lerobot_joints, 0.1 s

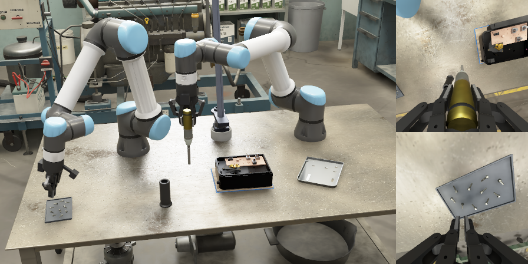R joints -47 15 122 141 100 61, 464 -726 63, -7 -19 -98, 95 -32 -1, 8. L joints 48 32 56 88 90 33, 442 -203 299, 0 0 -100, 26 97 0, 37. Camera 2127 -376 1045, -90 11 -43, 14 99 -3
{"right_j1.pos": -47.3, "right_j2.pos": 14.6, "right_j3.pos": 121.8, "right_j4.pos": 141.3, "right_j5.pos": 100.5, "right_j6.pos": 60.7, "right_grip.pos": 10, "left_j1.pos": 47.9, "left_j2.pos": 32.0, "left_j3.pos": 55.7, "left_j4.pos": 87.9, "left_j5.pos": 89.9, "left_j6.pos": 32.8, "left_grip.pos": 44}

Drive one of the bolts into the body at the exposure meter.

{"right_j1.pos": -47.4, "right_j2.pos": 15.5, "right_j3.pos": 122.8, "right_j4.pos": 144.3, "right_j5.pos": 100.9, "right_j6.pos": 61.0, "right_grip.pos": 11, "left_j1.pos": 48.0, "left_j2.pos": 32.1, "left_j3.pos": 55.4, "left_j4.pos": 87.7, "left_j5.pos": 89.9, "left_j6.pos": 32.8, "left_grip.pos": 32}
